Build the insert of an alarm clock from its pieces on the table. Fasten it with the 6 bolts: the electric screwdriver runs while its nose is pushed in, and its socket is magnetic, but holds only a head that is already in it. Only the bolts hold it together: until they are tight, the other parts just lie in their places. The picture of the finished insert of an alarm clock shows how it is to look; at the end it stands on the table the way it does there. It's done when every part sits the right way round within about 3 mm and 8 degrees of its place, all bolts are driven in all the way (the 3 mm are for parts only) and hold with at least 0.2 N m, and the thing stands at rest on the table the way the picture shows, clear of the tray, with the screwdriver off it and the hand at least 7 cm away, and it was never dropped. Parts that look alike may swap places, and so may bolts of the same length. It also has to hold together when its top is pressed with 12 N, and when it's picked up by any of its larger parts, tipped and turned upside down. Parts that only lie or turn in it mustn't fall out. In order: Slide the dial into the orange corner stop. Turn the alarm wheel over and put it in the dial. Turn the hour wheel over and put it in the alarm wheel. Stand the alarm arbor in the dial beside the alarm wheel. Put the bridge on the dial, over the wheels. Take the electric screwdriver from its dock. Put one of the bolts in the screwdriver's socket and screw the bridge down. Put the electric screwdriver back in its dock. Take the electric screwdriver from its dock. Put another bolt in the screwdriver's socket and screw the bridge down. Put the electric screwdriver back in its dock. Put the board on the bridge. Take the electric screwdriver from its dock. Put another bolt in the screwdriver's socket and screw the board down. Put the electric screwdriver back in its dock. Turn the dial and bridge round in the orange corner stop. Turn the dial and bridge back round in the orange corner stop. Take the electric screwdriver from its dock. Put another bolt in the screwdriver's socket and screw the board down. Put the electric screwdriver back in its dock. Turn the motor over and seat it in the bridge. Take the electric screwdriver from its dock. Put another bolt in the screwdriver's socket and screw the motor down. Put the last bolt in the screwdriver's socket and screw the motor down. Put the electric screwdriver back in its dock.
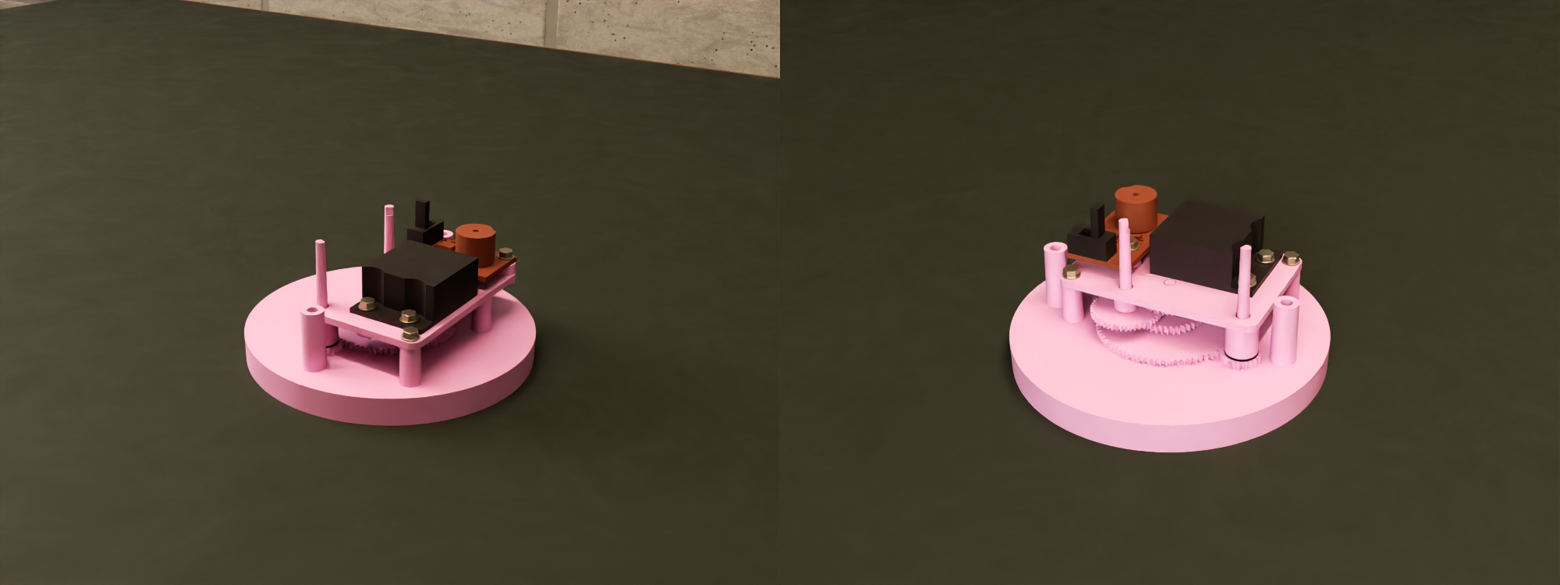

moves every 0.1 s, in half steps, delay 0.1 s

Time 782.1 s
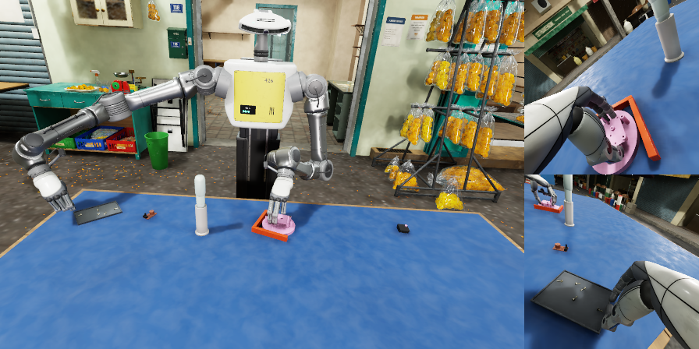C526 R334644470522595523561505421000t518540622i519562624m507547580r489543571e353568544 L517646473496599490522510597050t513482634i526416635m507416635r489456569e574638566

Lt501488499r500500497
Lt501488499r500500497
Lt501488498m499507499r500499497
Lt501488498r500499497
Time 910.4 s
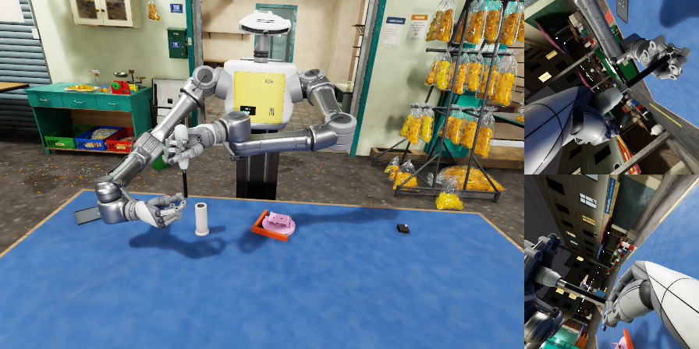C526 R447610434586478545548508413000t519545622i520556623m507548568r489546560e390602520 L444570419478510403596488477000t519449633i517435634m507459579r490464573e565565482

R499494504 Lt500498499
R499492504500498500500 Lt500498499
R503494502500494500500 Lt500498499
Lt500498499
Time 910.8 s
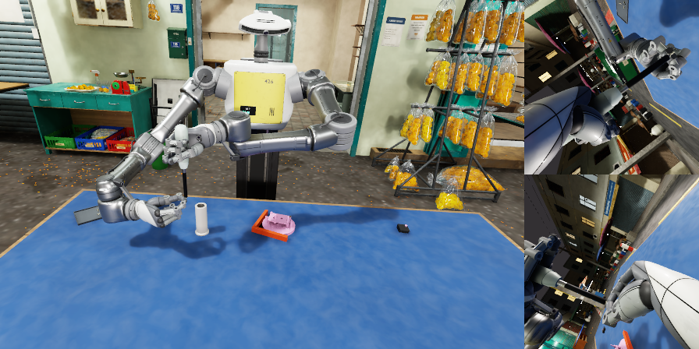C526 R447610434588478543545509411000t519545622i520556623m507548568r489546560e390603522 L444570419478510403596488477000t519449633i517435634m507459579r490464573e565564481

Lt500498499
hold
Lt500498500
Lt500498500
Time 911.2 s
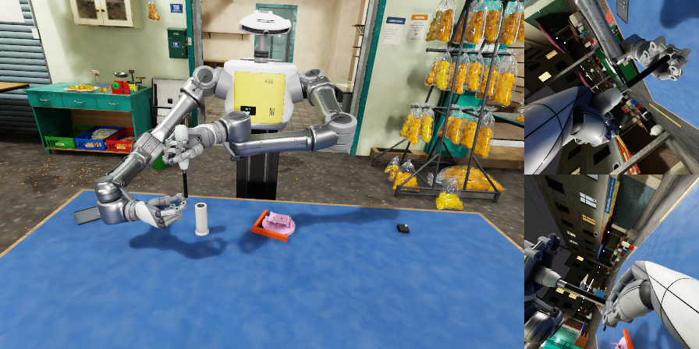C526 R448610434587478544547509412000t519545622i520556623m507548568r489546560e390603521 L444570418478511403596488477000t519449633i517435634m507459579r490464573e565564481

Lt500498499
Lt500497499
Lt500497499
Lt500498499
Lt500498499
Lt500498499
Lt500498499
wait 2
Lt500498500
Lt500498500
hold
Lt500497499
Lt500497499
Rt502507496i500497499 Lt500497499
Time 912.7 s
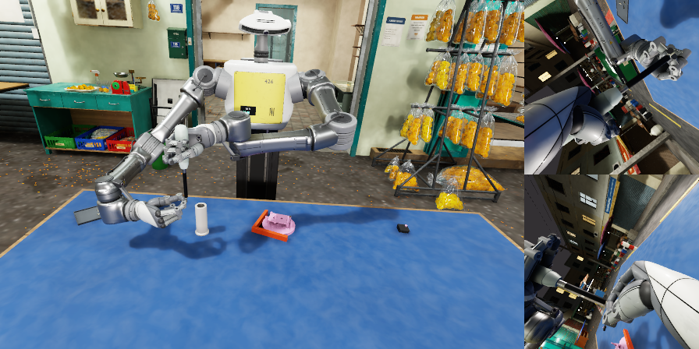C526 R447610434587478544547509412000t519545622i520556623m507548568r489546560e390603521 L444570418478511403596488477000t519449633i517435634m507459579r490464573e565564481

R500496503t502506497i500498500 Lt500498499
R502498501t501505497i500499500 Lt500498499
R503498502t501504498m500500501r500500501 Lt500498499
Lt500498499
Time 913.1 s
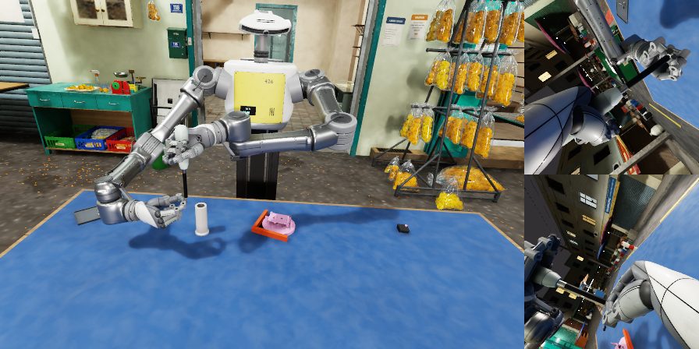C526 R447610433587478544547508412000t519545622i520557624m507548568r489546560e390603521 L444570418478511403596488477000t519449633i517435634m507459579r490464573e565564481

R502500504t500502499m500500502r500499502 Lt500498499
Rt500501500i501496498m500500502r500499502 Lt500498499
Rm500500503r500499502 Lt500498499
Rt500501500i501497499r500499502
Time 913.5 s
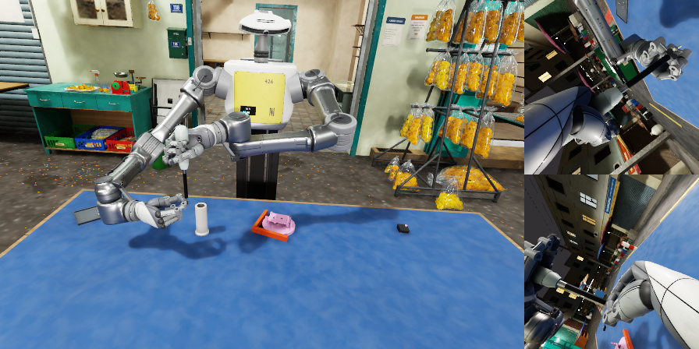C526 R447610433587478544547509412000t519546621i520557623m507548570r489545562e390603521 L444570418478510403596488477000t519449633i517435634m507459579r490464573e565565482

Rt500501500i500498499m500500502 Lt500498500
Rr500500501 Lt500498500
Rm500499501r500500501 Lt500498499
Lt500497499
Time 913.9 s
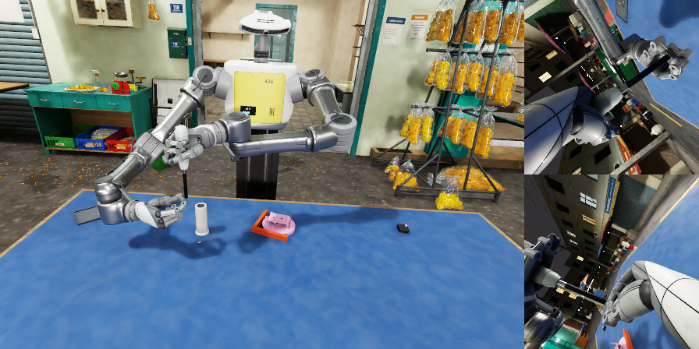C526 R447610434587478544547509412000t519546622i520556623m507548572r489545564e390603521 L444570418478510403597488477000t519449633i517435634m507459579r490464573e565565482

Rm500500501 Lt500497499
Lt500498499
Rr500500501 Lt500498499
Lt500498499
Lt500498499
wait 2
Lt500498500
Rt500504499i501496498 Lt500498500
Rt500507497i501493496m500500499r500500498 L503498502500500500500
Rt500507497i501492496m500501497r500501497 Lt500497499
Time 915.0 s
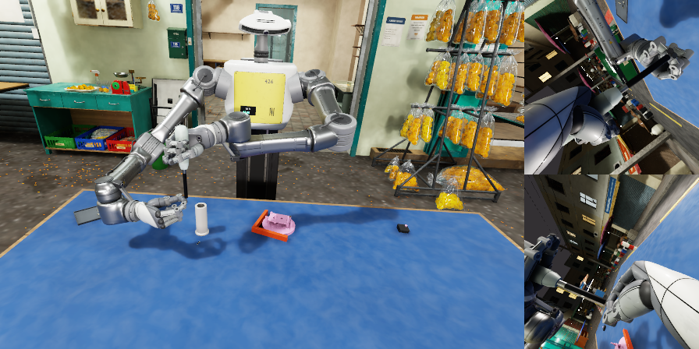C526 R447610434587478544547509412000t519546622i520556623m507547573r489545565e390603521 L444570418478510403597488477000t519449633i517435634m507459579r490464573e565565482

Rt500507497m500500497 Lt500497499
Rt500507497m500500497r500501497 L502496504t500497499
Rt500507497m500501498 Lt500498499
Rt500507497m500501498 Lt500498499
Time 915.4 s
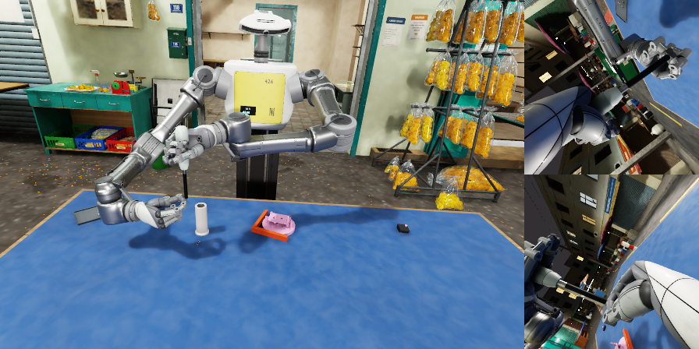C526 R447610434587478544547509412000t519547622i520555623m507548569r489546562e390603521 L444570419478510403597488477000t519449633i517435634m507459579r490464573e565565482

Rt500507497r500501499 Lt500498499
Rt501507497 Lt500498499
Rt501507497 Lt500498499
Rt501507497 Lt500498499
Rt501507497 Lt500498499
Rt501507497
Rt501507497 Lt500498500
Rt501507497 Lt500498500
Rt501507497
Rt501507497 Lt500497499
Rt501507497 Lt500497499
Rt501507497 Lt500497499
Rt501507497 Lt500498499
Rt501507497 Lt500498499
Rt501507497 Lt500498499
Rt501507497 Lt500498499
Rt501507497 Lt500498499
Rt501507497 Lt500498499
Rt501507497 Lt500498499
Rt501507497
Rt501507497 Lt500498500
Rt501507497 Lt500498500
Rt501507497 Lt500498499
Rt501507497 Lt500497499
Rt501507497 Lt500497499
Rt501507497 Lt500498499
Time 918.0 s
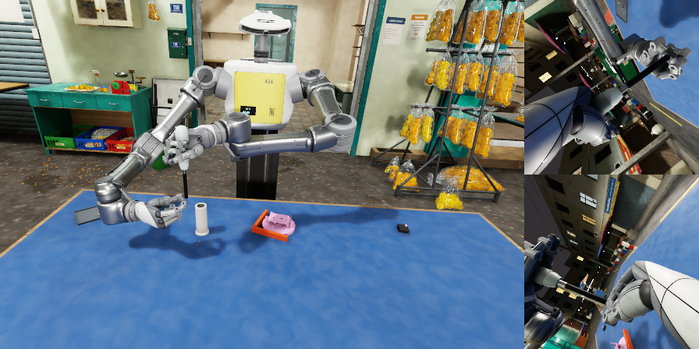C526 R447610434587478544547509412000t519547622i520555623m507549568r489547560e390603521 L444570419478509403597488477000t519449633i517435634m507459579r490464573e565565482

Rt501507497 Lt500498499
Rt501507497 Lt500498499
Rt501507497 Lt500498499
Rt501507497
Rt501507497
Rt501507497 Lt500498500
Rt501507497 Lt500498500
Rt501507497
Rt501507497 Lt500497499
Rt501507497 Lt500497499
Rt501507497 Lt500497499
Rt501507497 Lt500498499
Rt501507497 Lt500498499
Rt501507497 Lt500498499
Rt501507497 Lt500498499
Rt501507497 Lt500498499
Rt501507497 Lt500498499
Rt501507497 Lt500498499
Rt501507497
Rt501507497 Lt500498500
Rt501507497 Lt500498500
Rt501507497 Lt500498499
Rt501507497 Lt500497499
Rt501507497 Lt500497499
Rt501507497 Lt500498499
Rt501507497 Lt500498499
Rt501507497 Lt500498499
Rt501507497 Lt500498499
Rt501507497
Rt501507497
Rt501507497 Lt500498500
Rt501507497 Lt500498500
Rt501507497
Rt501507497 Lt500497499
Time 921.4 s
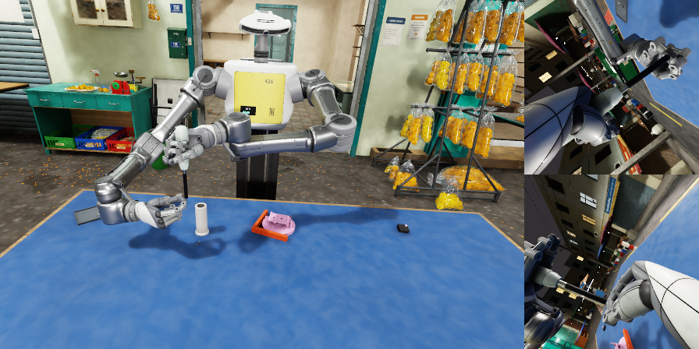C526 R447610434587478544547509412000t519547622i520555623m507549568r489547560e390603521 L444570419478509403597488477000t519449633i517435634m507459579r490464573e565565482

Rt501507497 Lt500497499
Rt501507497 Lt500497499
Rt501507497 Lt500498499
Rt501507497 Lt500498499
Rt501507497 Lt500498499
Rt501507497 Lt500498499
Rt501507497 Lt500498499
Rt501507497 Lt500498499
Rt501507497 Lt500498499
Rt501507497
Rt501507497 Lt500498500
Rt501507497 Lt500498500
Rt501507497
Rt501507497 Lt500497499
Rt501507497 Lt500497499
Rt501507497 Lt500497499
Rt501507497 Lt500498499
Rt501507497 Lt500498499
Rt501507497 Lt500498499
Rt501507497 Lt500498499
Rt501507497 Lt500498499
Rt500507497 L503490502t500498499
R502500504497498505500t500503498i501496497m500500502r500499502 L509454504502490501500t500498499
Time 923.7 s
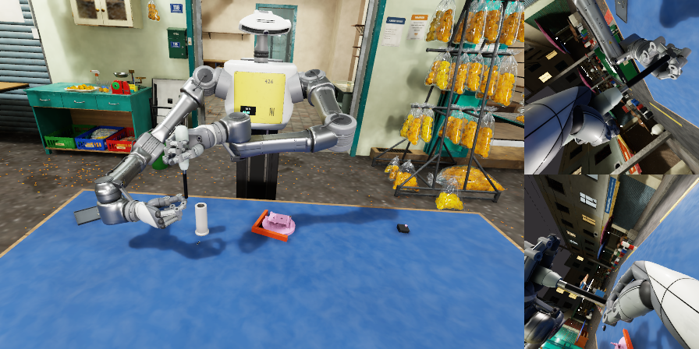C526 R447610434587478544547509412000t519547622i520555623m507549568r489547560e390603521 L444570419478509403597488477000t519449633i517435634m507459579r490464573e565565482

R502504504491496509500t499497500i500502500m500499505r500497507 L514416505502482501500
R502508504487494515500t499492501i499507501m500497509r500499508 L511410505503482500500t500498500
R505516506482492522500i499507501m500499509r500497508 L505428503503486500500t500498500
R507520505477490526500r500499505 L503458502t500498499
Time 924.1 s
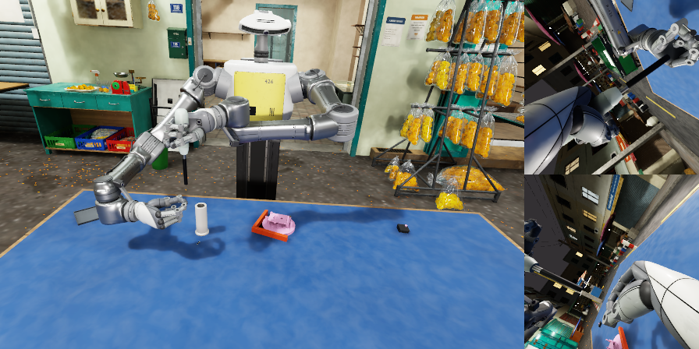C526 R447612434587486547548507413000t519544622i520558623m507547573r489544566e390601519 L447557418487510401598489486000t519449633i517435634m507459579r490464573e565555479

R508520503476490527500m500501504 L503484502502496501500t500497499
R508522503475490529500 L504496501502498501500t500497499
R507522507475488529500 Lt500498499
R508522510478488528500 L502496504t500498499
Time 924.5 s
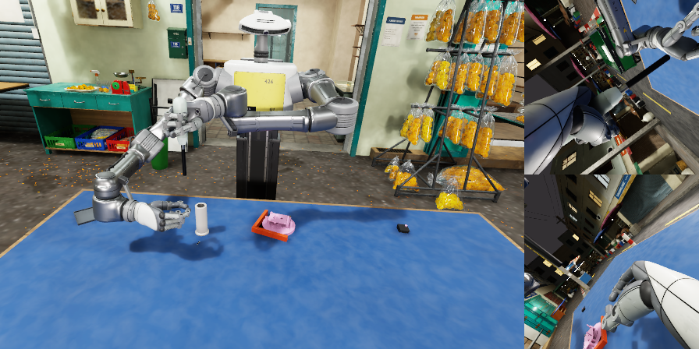C526 R448618434584512554554502416000t518539622i519563624m507547580r489543571e391598515 L447552418491511401599489490000t519449633i517435634m507459579r490464573e563551479

R509520509476490527500 Lt500498499
R509520509475490529500 Lt500498499
R509520509475490529500 Lt500498499
R509520509476490527500
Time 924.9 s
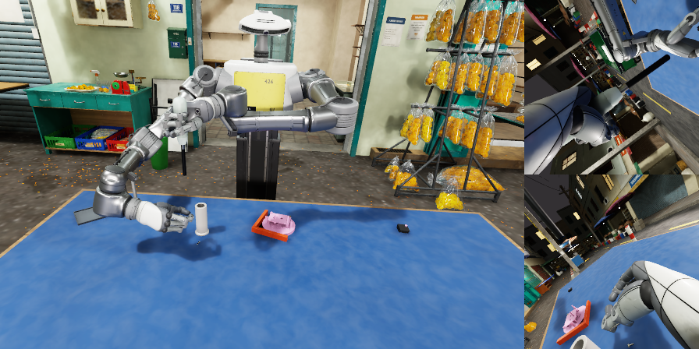C526 R449625436574538556561499420000t518539622i519563624m507547580r489543571e390596514 L447552418491511401599489490000t519449633i517435634m507459579r490464573e563551479

R509520509476488527500 Lt500498500
R509520509475488529500e493486495 Lt500498500
R509520509475490529500
R508522510476490527500 Lt500497499
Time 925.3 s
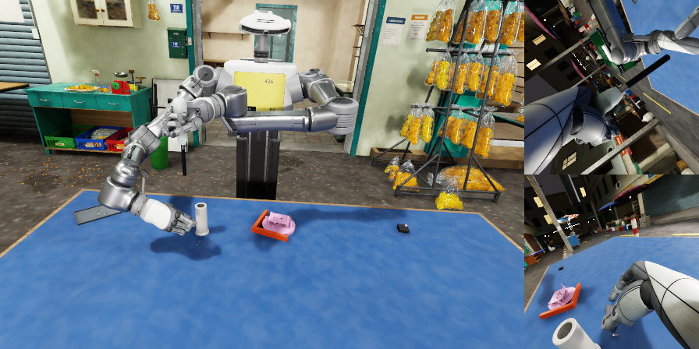C526 R450630437559562552568498426000t518539622i519563624m507547580r489543571e388594515 L447552418491511401599489490000t519449633i517435634m507459579r490464573e563551479

R510522510476490527500 Lt500497499
R510522510476490527500 Lt500497499
R510522510476490527500 Lt500498499
R510522510476490527500 Lt500498499
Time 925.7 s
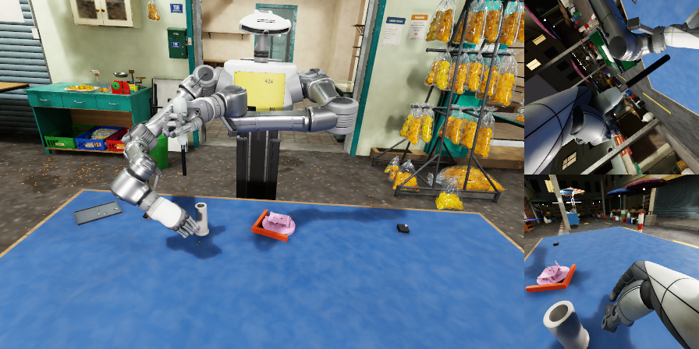C526 R451636438540581543573500432000t518539622i519563624m507547580r489543571e385593516 L447552418491511401599489490000t519449633i517435634m507459579r490464573e563551479

R510522510476490527500 Lt500498499
R511518508481492523500 Lt500498499
R510512507486494517500 Lt500498499
R505506506490496510500 Lt500498499
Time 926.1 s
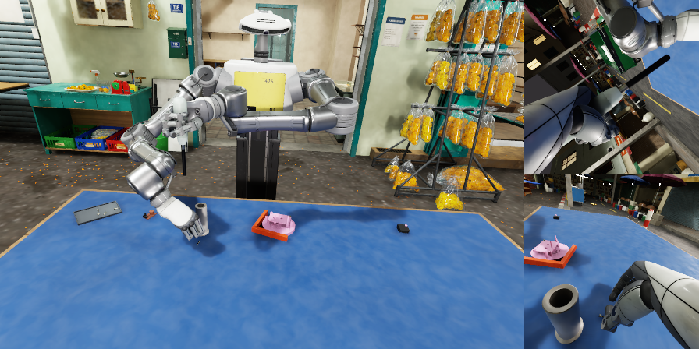C526 R452642439521593531577504437000t518539622i519563624m507547580r489543571e384593517 L447552418491511401599489490000t519449633i517435634m507459579r490464573e563551479

R501502506 Lt500498499
R502500504
Lt500498500
Lt500498500
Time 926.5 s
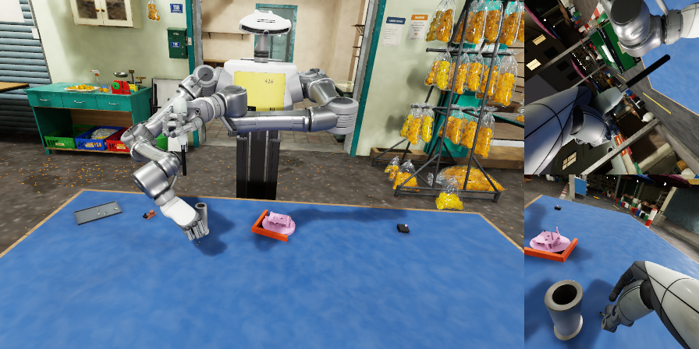C526 R452643439516595528578505438000t518539622i519563624m507547580r489543571e384594518 L447552418491511401599489490000t519449633i517435634m507459579r490464573e563551479

hold
Lt500497499
Lt500497499
Lt500497499
Lt500498499
Lt500498499
Lt500498499
Lt500498499
Lt500498499
Lt500498499
Lt500498499
hold
Lt500498500
Lt500498500
Lt500498499
Lt500497499
Lt500497499
Lt500498499
Lt500498499
Lt500498499
Lt500498499
Lt500498499
hold
Lt500498500
Lt500498500
hold
Lt500497499
Lt500497499
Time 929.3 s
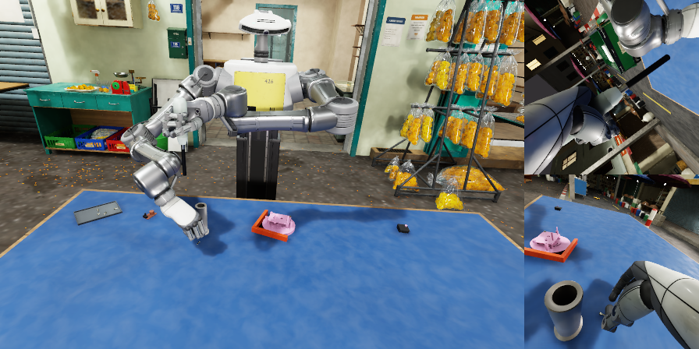C526 R452643439516595528578505438000t518539622i519563624m507547580r489543571e384594518 L447552418491511401599489490000t519449633i517435634m507459579r490464573e563551479

Lt500497499
Lt500498499
Lt500498499
Lt500498499
Lt500498499
Lt500498499
Lt500498499
Lt500498499
hold
Lt500498500
Lt500498500
hold
Lt500497499
Lt500497499
Lt500497499
Lt500498499
Lt500498499
Lt500498499
Lt500498499
Lt500498499
Lt500498499
Lt500498499
hold
Lt500498500
Lt500498500
Lt500498499
Lt500497499
Lt500497499
Lt500498499
Lt500498499
Lt500498499
Lt500498499
Lt500498499
hold
R500500503499498502500 Lt500498500
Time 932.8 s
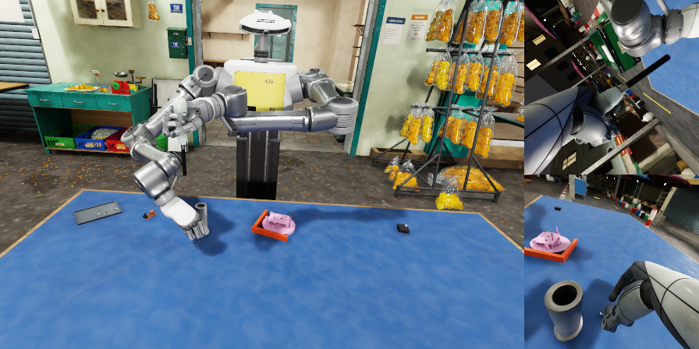C526 R452643439516595528578505438000t518539622i519563624m507547580r489543571e384594518 L447552418491511401599489490000t519449633i517435634m507459579r490464573e563551479

R502508504 Lt500498500
R501516506500496500500
R501528508500492500500 Lt500497499
R503532510500492500500 Lt500497499
